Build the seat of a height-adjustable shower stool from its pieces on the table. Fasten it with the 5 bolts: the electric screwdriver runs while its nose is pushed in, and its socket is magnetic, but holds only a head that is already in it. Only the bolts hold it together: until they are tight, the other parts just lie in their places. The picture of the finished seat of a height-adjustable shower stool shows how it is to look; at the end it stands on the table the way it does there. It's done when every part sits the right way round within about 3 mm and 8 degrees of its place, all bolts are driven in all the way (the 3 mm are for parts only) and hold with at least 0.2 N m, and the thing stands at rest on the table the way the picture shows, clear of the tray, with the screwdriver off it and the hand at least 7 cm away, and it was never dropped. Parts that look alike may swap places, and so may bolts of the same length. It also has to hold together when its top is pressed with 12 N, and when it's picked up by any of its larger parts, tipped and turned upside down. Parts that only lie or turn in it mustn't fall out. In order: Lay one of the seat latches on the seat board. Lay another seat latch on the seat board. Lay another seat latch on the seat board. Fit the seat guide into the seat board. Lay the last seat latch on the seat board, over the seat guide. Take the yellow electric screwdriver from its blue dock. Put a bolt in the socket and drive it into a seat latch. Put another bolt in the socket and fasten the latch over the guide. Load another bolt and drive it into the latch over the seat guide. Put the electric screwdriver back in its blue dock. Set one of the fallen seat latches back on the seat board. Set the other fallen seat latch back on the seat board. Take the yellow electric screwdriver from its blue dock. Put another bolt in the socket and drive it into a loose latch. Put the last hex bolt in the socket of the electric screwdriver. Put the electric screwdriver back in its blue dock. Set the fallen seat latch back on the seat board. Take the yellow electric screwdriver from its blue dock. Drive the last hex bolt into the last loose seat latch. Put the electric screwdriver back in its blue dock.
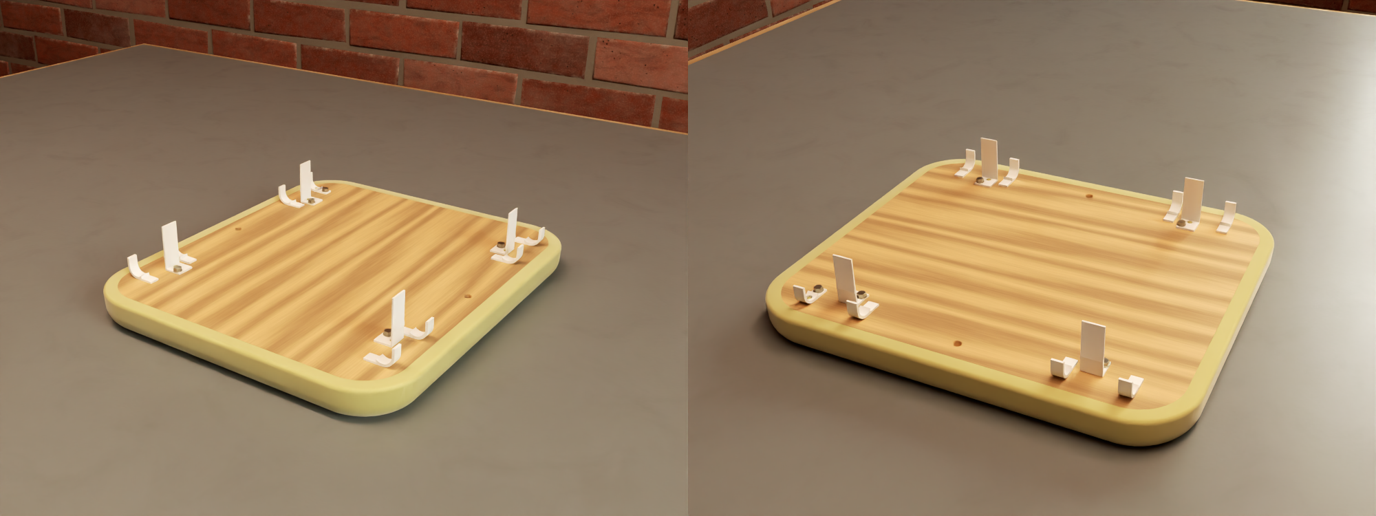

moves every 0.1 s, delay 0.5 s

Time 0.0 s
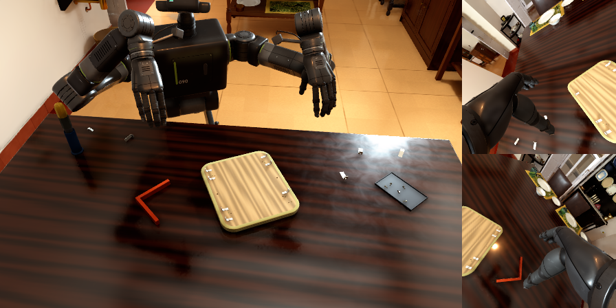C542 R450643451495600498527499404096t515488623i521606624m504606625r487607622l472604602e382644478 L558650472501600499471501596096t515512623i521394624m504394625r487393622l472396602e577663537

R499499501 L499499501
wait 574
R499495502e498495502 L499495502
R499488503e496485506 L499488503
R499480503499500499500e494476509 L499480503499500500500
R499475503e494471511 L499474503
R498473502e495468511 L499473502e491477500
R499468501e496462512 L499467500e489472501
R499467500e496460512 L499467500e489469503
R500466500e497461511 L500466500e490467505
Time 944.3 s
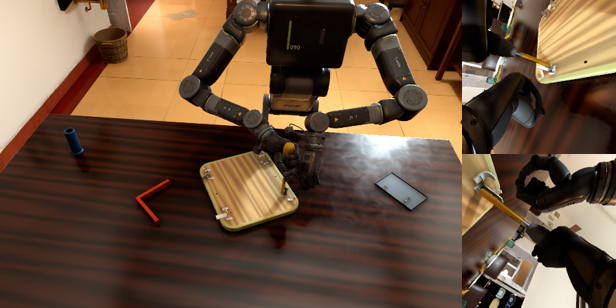C542 R539690431490504401599510490000t515559617i523548623m505541619r490539573l478537570e465682534 L564723451528594479558501581000t518460606i519449608m506457568r490458561l479460555e643667492

hold
hold
hold
hold
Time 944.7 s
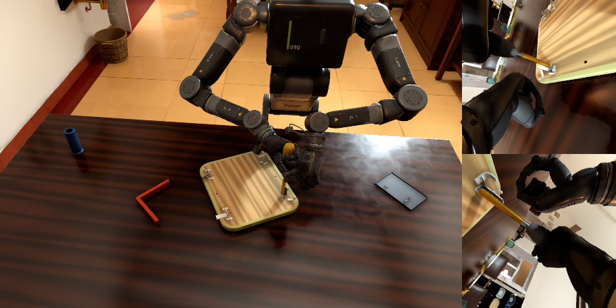C542 R539691431490504401599510490000t515559617i523548623m505541619r490539573l478537570e466682535 L564723451528594479558501581000t518460606i519449608m506457568r490458561l479460555e643667492

Rt505507496
hold
Ri497490495
Rt505506497
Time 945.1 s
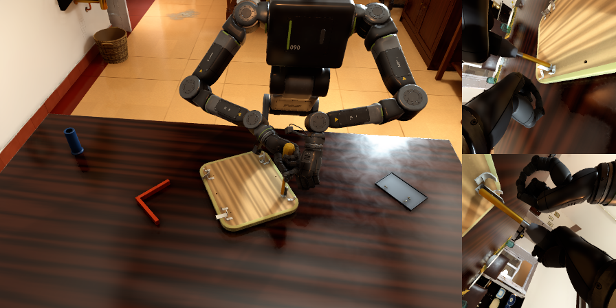C542 R539691431490505401599509490000t515559617i523548623m505541619r490539573l478537570e466682535 L564723451528594479558501581000t518460606i519449608m506457568r490458561l479460555e643667492

R501499502500499501500
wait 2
R500499501
R500499500
R500499499
R500499499
R499498499
hold
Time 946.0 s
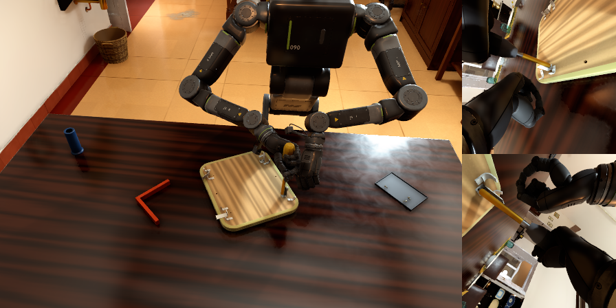C542 R540691431490504401599510491000t515559617i523547623m505541619r490539573l478537570e465682535 L564723451528594479558501581000t518460606i519449608m506457568r490458561l479460555e643667492

hold
R501498502
R501498503
R501498504
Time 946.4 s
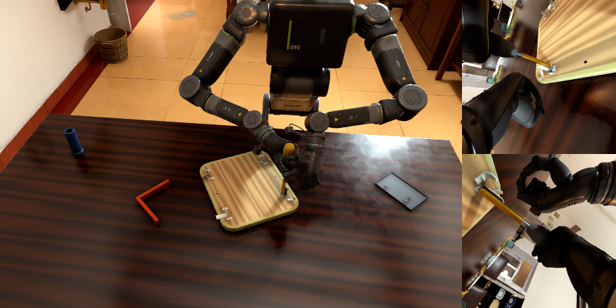C542 R540691430490505401599510491000t515559617i523547623m505541619r490539573l478537570e465681534 L564723451528594479558501581000t518460606i519449608m506457568r490458561l479460555e643667492

R501499504
R502499504t505507497
hold
R501499503
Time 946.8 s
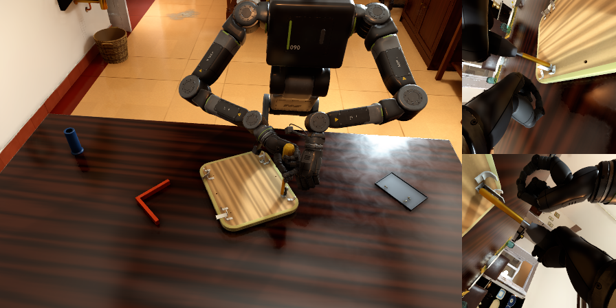C542 R539691430490505401599510491000t515559617i523547623m505541619r490539573l478537570e465681534 L564723451528594479558501581000t518460606i519449608m506457568r490458561l479460555e643667492

hold
R500500501
R500500499
R500499499
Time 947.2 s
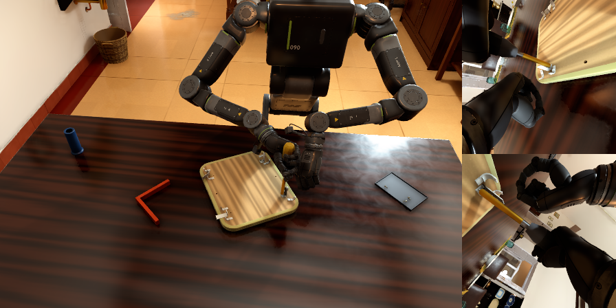C542 R540691431490504401599510491000t515559617i523547623m505541619r490539573l478537570e465682535 L564723451528594479558501581000t518460606i519449608m506457568r490458561l479460555e643667492

hold
hold
hold
hold
